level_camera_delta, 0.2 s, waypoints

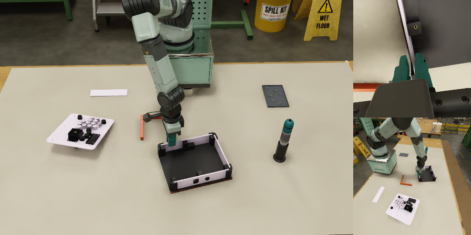R -24 1105 1001, -1 100 -1, 27 -1 -96, 14. Camera 1168, 0 70 72, 100 0 0

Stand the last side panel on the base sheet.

R485482506501500499508
